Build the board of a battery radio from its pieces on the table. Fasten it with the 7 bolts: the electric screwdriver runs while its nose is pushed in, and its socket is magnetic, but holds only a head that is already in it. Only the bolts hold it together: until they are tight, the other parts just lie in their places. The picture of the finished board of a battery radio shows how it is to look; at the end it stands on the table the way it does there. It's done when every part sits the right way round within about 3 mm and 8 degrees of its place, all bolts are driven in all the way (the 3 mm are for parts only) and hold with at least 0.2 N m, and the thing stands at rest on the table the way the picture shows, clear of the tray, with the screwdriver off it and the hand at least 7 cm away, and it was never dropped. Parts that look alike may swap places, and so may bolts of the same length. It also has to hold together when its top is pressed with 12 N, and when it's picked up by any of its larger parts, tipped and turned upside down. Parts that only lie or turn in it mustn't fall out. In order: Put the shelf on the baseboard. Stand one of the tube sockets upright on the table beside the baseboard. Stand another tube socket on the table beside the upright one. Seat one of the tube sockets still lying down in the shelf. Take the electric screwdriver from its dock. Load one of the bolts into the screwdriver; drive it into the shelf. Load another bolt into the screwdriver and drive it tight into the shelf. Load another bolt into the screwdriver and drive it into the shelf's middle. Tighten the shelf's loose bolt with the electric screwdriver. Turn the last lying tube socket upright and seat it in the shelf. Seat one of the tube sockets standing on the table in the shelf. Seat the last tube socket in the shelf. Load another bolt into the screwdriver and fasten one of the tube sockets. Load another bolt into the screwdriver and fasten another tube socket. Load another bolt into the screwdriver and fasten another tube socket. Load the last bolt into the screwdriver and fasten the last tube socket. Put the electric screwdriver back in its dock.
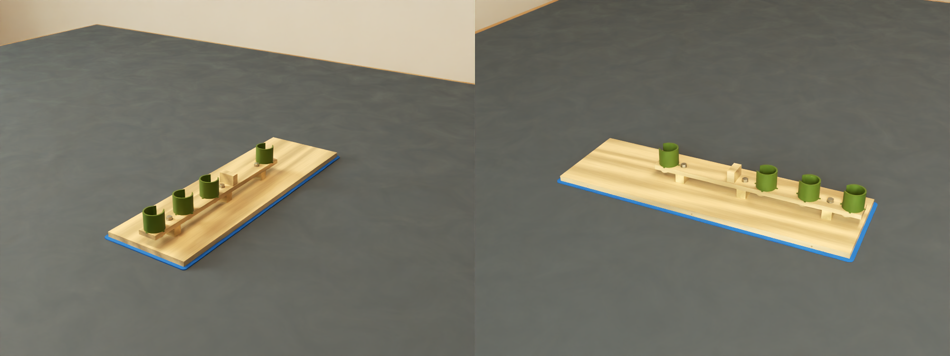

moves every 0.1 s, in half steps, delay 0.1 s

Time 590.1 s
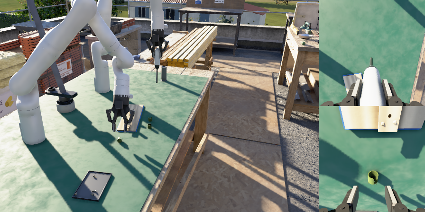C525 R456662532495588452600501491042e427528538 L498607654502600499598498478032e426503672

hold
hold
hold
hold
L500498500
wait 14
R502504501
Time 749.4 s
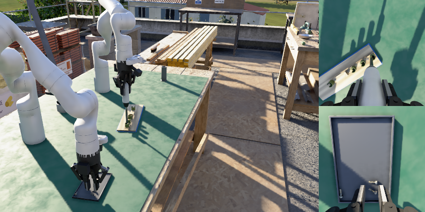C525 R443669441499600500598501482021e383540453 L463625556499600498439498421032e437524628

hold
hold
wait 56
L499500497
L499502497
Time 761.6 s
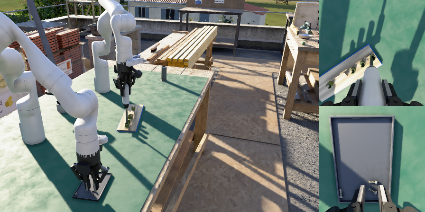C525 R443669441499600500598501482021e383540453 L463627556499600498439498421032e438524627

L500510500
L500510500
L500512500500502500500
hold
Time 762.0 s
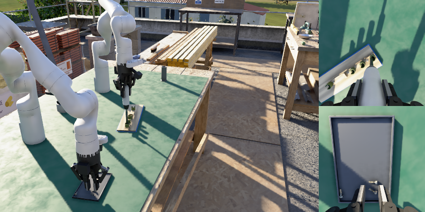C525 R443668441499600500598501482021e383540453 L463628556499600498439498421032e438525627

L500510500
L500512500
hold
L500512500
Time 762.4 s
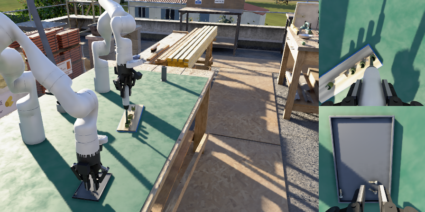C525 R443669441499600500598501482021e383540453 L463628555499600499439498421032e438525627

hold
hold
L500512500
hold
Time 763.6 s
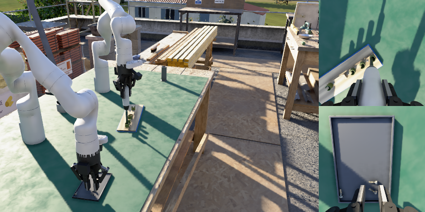C525 R443669441499600500598501482021e383540453 L463629556499600498438498422032e438525627

L500512500500502500500
hold
hold
hold
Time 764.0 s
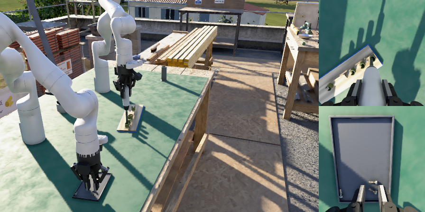C525 R443668441499600500598501482021e383540453 L463629555499600499437498422032e438525626

L500512500
hold
hold
hold
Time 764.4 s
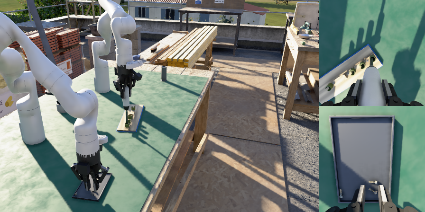C525 R443668441499600500598501482021e383540453 L463629555499600499437498422032e438525626

L499512502
L499512502498502499500
hold
hold
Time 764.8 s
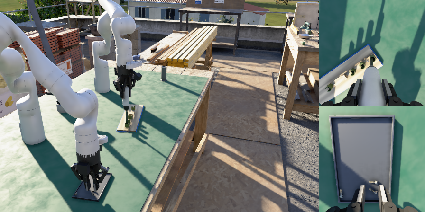C525 R443669441499600500598501482021e383540453 L463629556499600498437498423032e438525627

L500512500
hold
hold
hold
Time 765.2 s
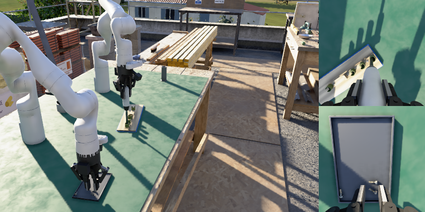C525 R443669441499600500598501482021e383540453 L463629556499600498437498422032e438525627

L500498500500500500500
hold
hold
hold
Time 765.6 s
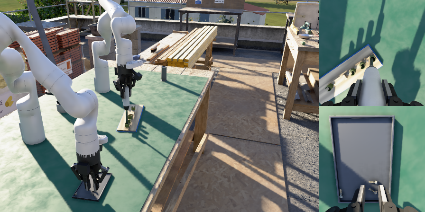C525 R443669441499600500598501482021e383540453 L463629556499600498437498422032e438525627

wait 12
L500502500
L500502500500496500500
L500502500500492500500
L500502500500494500500
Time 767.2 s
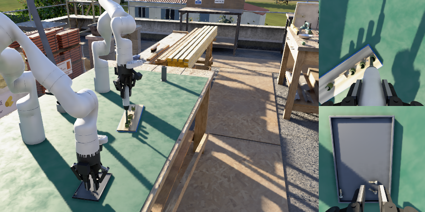C525 R443669441499600500598501482021e383540453 L463629555499600498439498420032e438525627

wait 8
L500500500
L498498499
L498494499
L498492499
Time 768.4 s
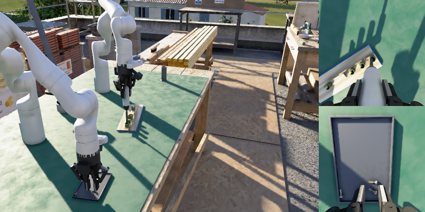C525 R443669441499600500598501482021e383540453 L463629555499600498440498420032e437525627

L500490500
L500488500
L500486500
hold
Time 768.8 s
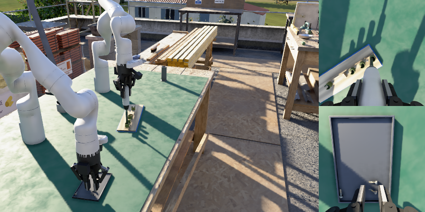C525 R443669441499600500598501482021e383540453 L463627555499600498440498420032e437524627

hold
hold
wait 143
R501500503
R503502505
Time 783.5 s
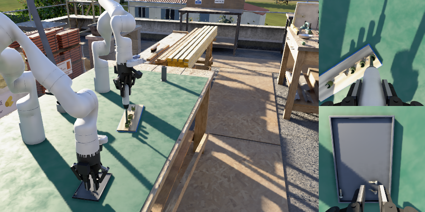C525 R443669441499600500598501482021e383540453 L463627556499600498440498420032e437525627

R504500508
R502500507
R504498508
hold
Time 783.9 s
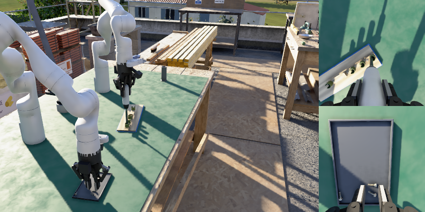C525 R443669443499600500598501482021e384539454 L463627556499600498440498420032e437525627

R503500503
hold
hold
hold
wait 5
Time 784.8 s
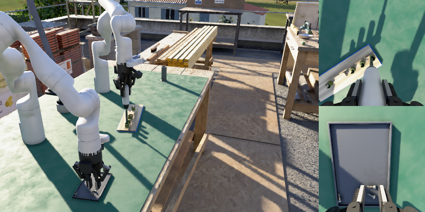C525 R444669443499600500598501482021e384539454 L463627556499600498440498420032e437525627

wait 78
R499502502
R499504504
R499508504
R499510502
R500512500
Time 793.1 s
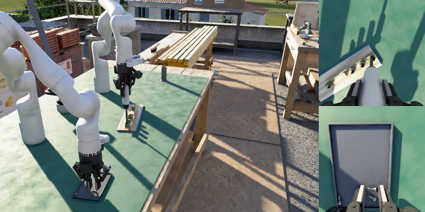C525 R444670444498600500598502482021e385540454 L463627556499600498440498420032e437525627

R500510500
R502510501
R500510500
hold
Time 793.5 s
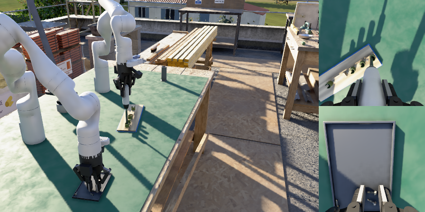C525 R444672444499600500598501482021e386541453 L463627556499600498440498420032e437525627

hold
R500500500
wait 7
R500502500500500500490
hold
hold
hold
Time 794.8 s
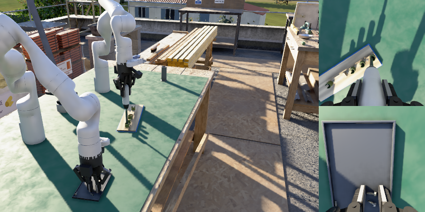C525 R444672444499600500598501482015e386541453 L463627556499600498440498420032e437525627

hold
R500502500500500500495
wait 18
R500500500
R500494500
R501490503
R504488508
R504492514
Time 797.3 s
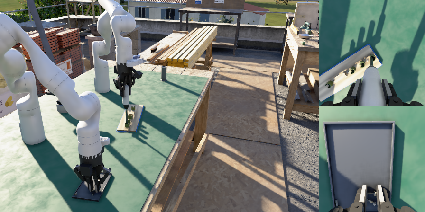C525 R444671444499600500598501482015e386540454 L463627556499600498440498420032e437525627

R504494514
R503498509
hold
hold
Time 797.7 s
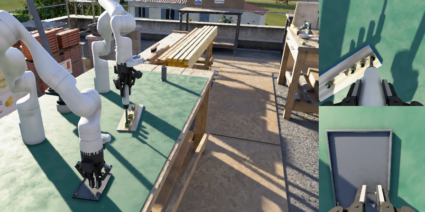C525 R445670446499600500598501482015e386539455 L463627556499600498440498420032e437525627

hold
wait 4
R500502500
R500508500
R499512502
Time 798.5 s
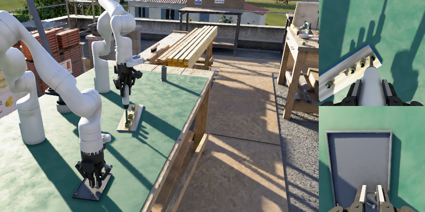C525 R445671446499600500598501482015e387539455 L463627556499600498440498420032e437525627

R499512502
R502508501
hold
R500500500
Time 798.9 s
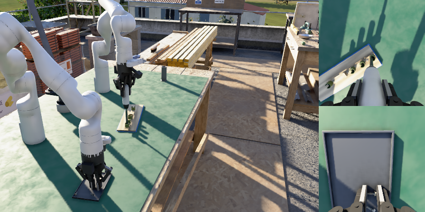C525 R445672447499600500598501482015e387540455 L463627556499600498440498420032e437525627

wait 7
R500498500500500500514
R500498500500500500505
hold
hold
hold
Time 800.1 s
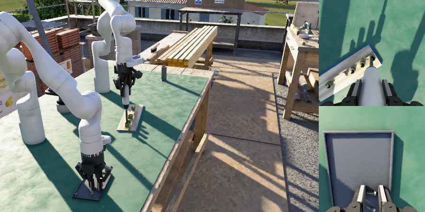C525 R445672447499600500598501482020e387540455 L463627556499600498440498420032e437525627

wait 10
R500494500
R500486500500504500500
R500482500497516501500
R498486499497530501503
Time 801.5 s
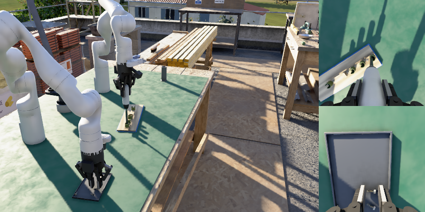C525 R445670447498600499597501477020e387538456 L463627556499600498440498420032e437525627

R497492501496540501503
R499496497495548503497
R502500501495550503500
R496500499495550503493
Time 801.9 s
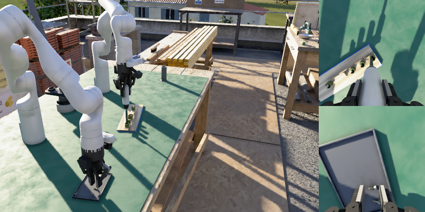C525 R444669447496600497584501446018e391535461 L463627556499600498440498420032e437525627

R498498499495548503500
R500500500496550505500
R499500497496550505500
R496500499496550505497
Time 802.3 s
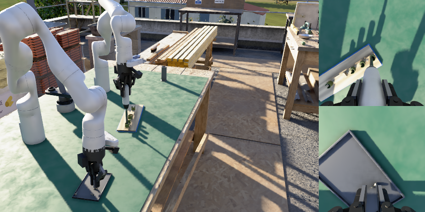C525 R444669447492600496559501419016e397533466 L463627556499600498440498420032e437525627

R496498499496550505500
R500498500496550505500
R498498499498550506500
R497500501500548506500
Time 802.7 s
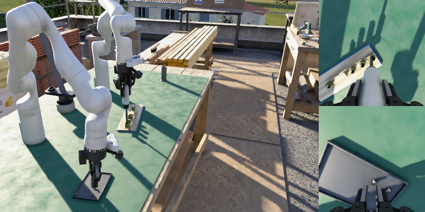C525 R443668447487599498525501403013e402533470 L463627556499600498440498420032e437525627

R498502499500548506500
R498500499498550506503
R498500499501542504497
R500500500501532503500
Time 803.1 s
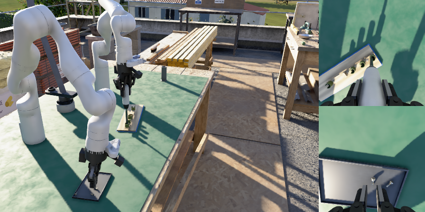C525 R443668447484599503491501400016e406535471 L463627556499600498440498420032e437525627

R497502501501518503500
R500500500499506502500
hold
R500500500500500500500
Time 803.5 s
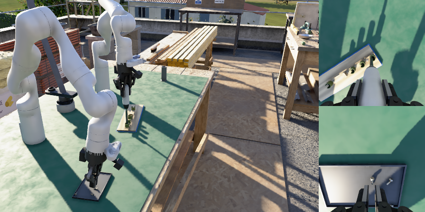C525 R443668447483598504482501402009e407535471 L463627556499600498440498420032e437525627

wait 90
R499504497
R499506497
R499510497
R501510498
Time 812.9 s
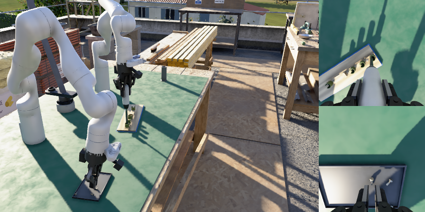C525 R443669447483598504482501402009e407536470 L463627556499600498440498420032e437525627

R500512500e501506492
R499510502
R499512502
R502510501
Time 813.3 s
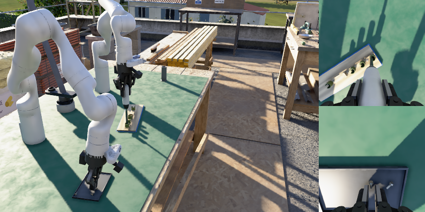C525 R443672447483598504482501402009e407537469 L463627556499600498440498420032e437525627

R500500500
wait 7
R500502500500500500495
R500502500500500500495
R500502500500500500495
hold
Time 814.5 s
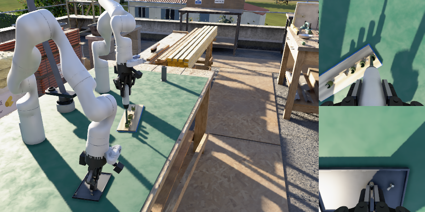C525 R443672447483598504482501402002e407537469 L463627556499600498440498420032e437525627

hold
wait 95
R497498501 L500496500
R498492499 L500490500
R501484503501498498500 L500480500
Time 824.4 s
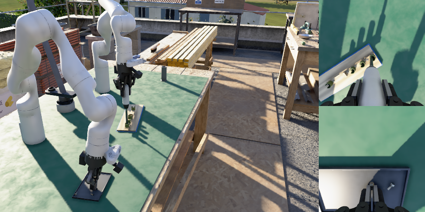C525 R442671447483598504482501402002e407537469 L463626556499600498440498420032e437524627

R504474512499494496500 L503468499
R506470527497488489500 L505456497
R511468544498480480500 L508440496
R516472558499474472500 L510430495500502500500
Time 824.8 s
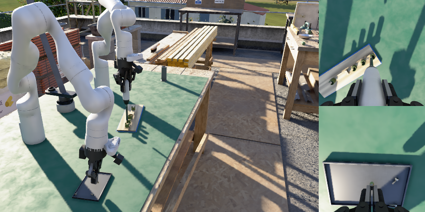C525 R444666452490600502491501400002e401530473 L464618555499600498440498420032e437523628

R521478575501466466500 L518424491
R523482583502462463500 L522432491
R523482590505460460500 L527446490
R523484594509460459500 L525466487500502500500
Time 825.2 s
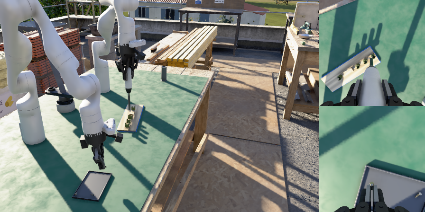C525 R448662469516599504518501402002e388521476 L468603553499600498439498420032e439525627

R526486593513460460500 L523484489
R528488594517460461500 L518496491
R528488594519458462500
R526486593523458463500
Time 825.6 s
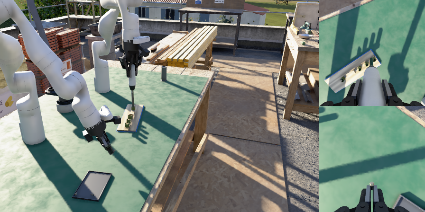C525 R454659489538590522547501412002e374527463 L472601552499600498439498421032e441528624

R524486592525460464500
R521486594528460467500 L500498500
R522484598532458468500
R525480597533458471500
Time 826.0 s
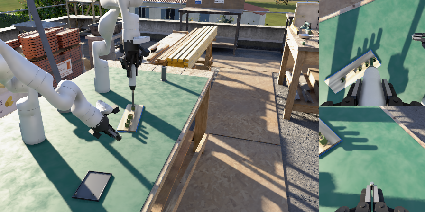C525 R459656509546573550572502430002e364551441 L472601551499600498439498421032e441528625

R525482595534458473500
R526482593535460476500
R522484592536462480500
R519484589533466484500
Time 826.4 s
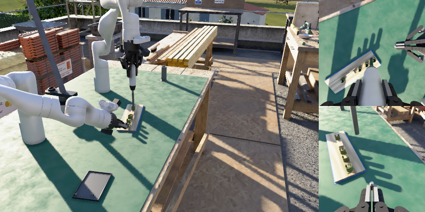C525 R464652529538550578589502455002e369588428 L472601551499600498439498421032e441528625

R519488582525472489500
R518492573517480493500
R516494560512488496500
R511496542
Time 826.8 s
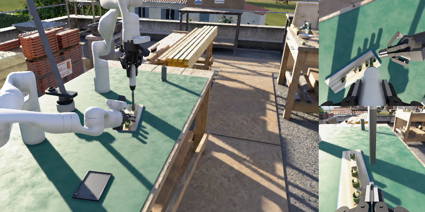C525 R467650544528536589595501470002e382606429 L472601551499600498439498421032e441528625

R510498527
R506500515
hold
hold
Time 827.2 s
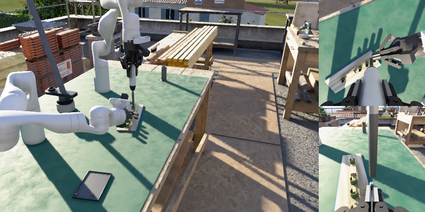C525 R469650548528536589595501470002e385606430 L472601551499600498439498421032e441528625

hold
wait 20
L500502500
L498506499
L498510499
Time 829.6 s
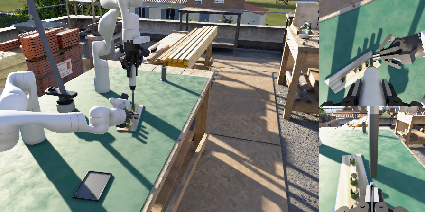C525 R469650548528536589595501470002e385606430 L472602551499600498439498421032e441528625

L496510499
R500498500 L498510499
L498508499
L500504500
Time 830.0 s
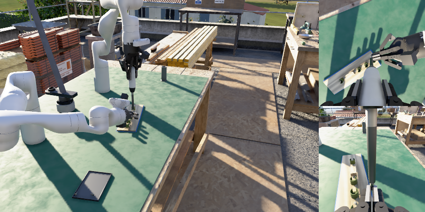C525 R469650548528536589595501470002e385606430 L471604551499600498439498421032e441528625

L500504500
hold
hold
hold
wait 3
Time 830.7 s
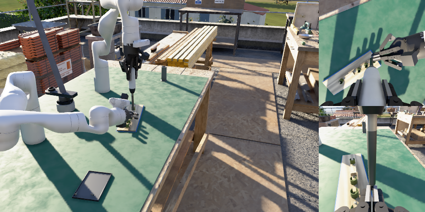C525 R469650548528536589595501470002e385606430 L471605551499600498439498421032e441528625

hold
hold
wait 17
L499502502
L499500504
